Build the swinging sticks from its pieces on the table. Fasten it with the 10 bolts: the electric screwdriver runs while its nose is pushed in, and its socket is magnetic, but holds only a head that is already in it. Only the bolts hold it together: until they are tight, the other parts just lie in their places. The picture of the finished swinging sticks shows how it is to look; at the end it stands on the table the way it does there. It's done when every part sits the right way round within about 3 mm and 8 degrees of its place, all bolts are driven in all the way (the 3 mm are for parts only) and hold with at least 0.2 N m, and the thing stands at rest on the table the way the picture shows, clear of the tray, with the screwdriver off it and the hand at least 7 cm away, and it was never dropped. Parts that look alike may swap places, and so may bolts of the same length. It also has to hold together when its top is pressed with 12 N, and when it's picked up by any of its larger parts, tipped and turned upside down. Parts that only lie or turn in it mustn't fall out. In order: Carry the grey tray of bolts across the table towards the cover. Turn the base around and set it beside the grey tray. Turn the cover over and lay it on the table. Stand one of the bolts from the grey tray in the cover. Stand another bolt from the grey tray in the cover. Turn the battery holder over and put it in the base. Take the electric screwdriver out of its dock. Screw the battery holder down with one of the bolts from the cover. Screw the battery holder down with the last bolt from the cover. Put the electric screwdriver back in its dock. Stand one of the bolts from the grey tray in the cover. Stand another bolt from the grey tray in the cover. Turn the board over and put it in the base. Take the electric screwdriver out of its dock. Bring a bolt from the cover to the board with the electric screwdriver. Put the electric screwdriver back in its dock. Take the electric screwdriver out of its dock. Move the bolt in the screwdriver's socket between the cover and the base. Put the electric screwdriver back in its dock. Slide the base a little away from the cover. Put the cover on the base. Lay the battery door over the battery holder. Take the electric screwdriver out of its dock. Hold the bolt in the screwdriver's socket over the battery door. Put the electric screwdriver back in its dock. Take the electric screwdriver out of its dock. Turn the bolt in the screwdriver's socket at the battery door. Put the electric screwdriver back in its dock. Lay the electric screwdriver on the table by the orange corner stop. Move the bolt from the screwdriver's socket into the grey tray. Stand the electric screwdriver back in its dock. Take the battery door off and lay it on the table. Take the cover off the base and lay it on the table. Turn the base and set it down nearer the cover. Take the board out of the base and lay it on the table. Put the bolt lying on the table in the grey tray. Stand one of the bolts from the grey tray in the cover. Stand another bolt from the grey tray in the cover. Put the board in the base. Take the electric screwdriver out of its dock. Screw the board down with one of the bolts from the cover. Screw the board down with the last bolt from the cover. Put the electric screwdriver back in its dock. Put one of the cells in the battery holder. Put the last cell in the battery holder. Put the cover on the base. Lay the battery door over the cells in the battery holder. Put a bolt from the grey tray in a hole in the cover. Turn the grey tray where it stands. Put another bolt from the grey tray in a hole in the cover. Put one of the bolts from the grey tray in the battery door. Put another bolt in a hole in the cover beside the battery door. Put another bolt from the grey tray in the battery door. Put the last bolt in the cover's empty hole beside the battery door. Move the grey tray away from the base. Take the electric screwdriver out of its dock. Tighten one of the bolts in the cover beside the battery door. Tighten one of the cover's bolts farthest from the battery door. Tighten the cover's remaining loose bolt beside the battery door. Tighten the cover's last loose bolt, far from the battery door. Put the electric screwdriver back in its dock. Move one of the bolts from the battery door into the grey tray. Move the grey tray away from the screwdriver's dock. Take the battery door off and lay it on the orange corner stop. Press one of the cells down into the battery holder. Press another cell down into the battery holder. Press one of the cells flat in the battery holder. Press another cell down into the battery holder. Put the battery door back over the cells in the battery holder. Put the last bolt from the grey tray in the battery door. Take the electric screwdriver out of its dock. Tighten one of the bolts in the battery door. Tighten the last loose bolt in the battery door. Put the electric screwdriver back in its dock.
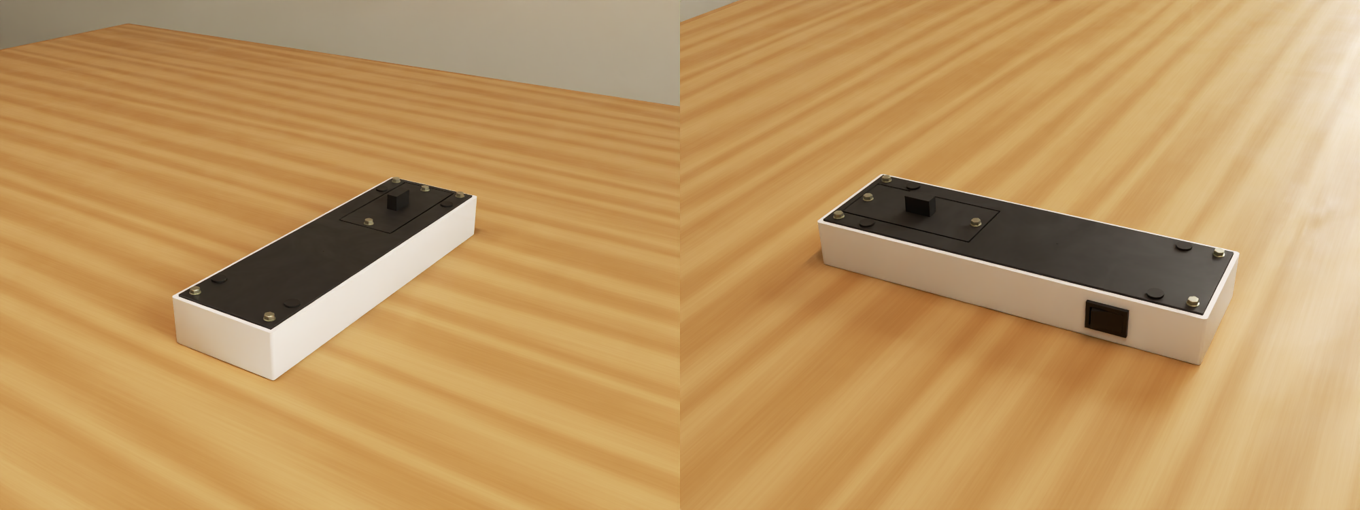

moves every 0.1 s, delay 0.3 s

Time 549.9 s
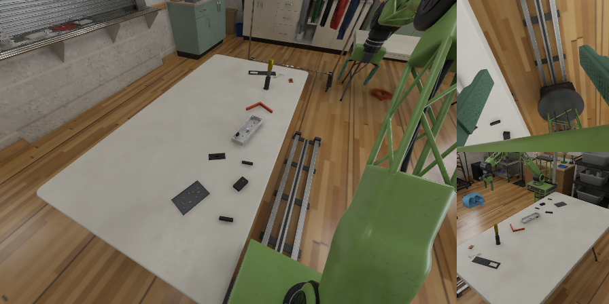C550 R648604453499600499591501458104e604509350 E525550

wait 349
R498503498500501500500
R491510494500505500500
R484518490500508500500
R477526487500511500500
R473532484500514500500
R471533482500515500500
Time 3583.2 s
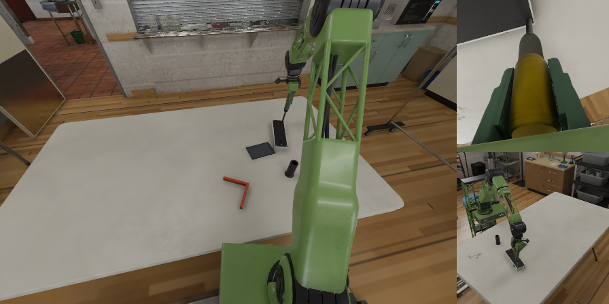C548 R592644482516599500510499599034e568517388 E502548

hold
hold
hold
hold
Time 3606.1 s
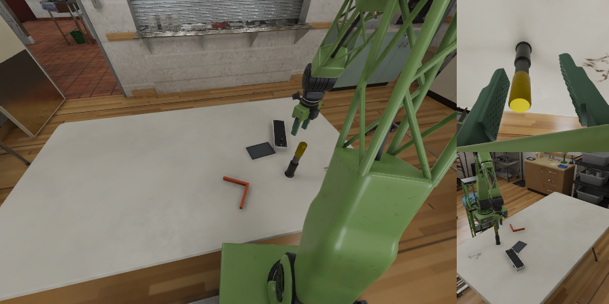C548 R577629400504600501584496554059e562475328 E502548

R497511518499527504500
R498511517499527504500
R498512516499526504500
R499512516499526504500
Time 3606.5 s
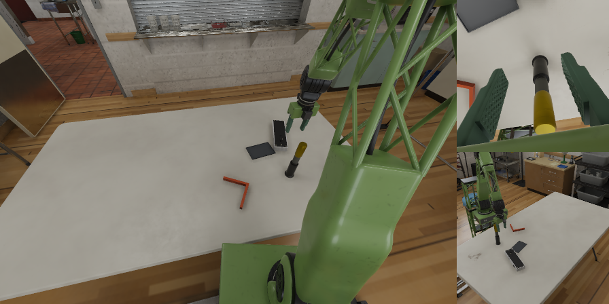C548 R576634407498600500599502515063e564479336 E502548

R499511517499527504504
R498511516498527504500
R497511516498526504500
R497511517498526504500
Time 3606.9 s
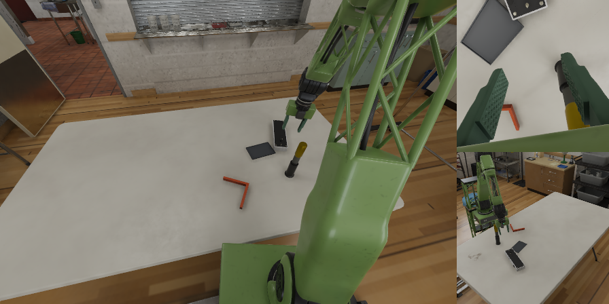C548 R575639415492600500596508474063e566483345 E502548

R497512517497527504500
R497514517496527504500
R497515516496526504500
R497516516496526504500
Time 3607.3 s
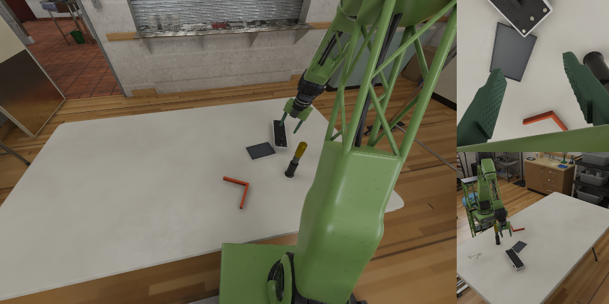C548 R574644422486599502577512437067e568488353 E502548

R496517516496526504503
R497519516496526504500
R497519515495526504500
R498519514495524504500
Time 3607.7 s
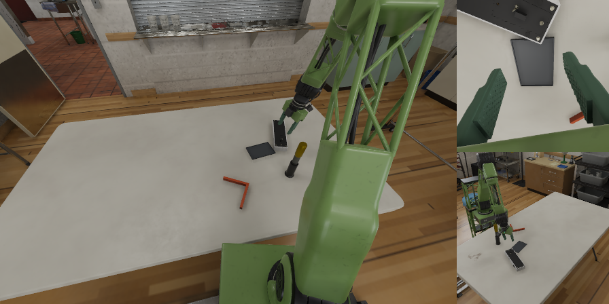C548 R572651430480598502544511411067e570494361 E502548

R498517512496521504500
R498512510497516503500
R498508507498510502500
R499504504499505501500
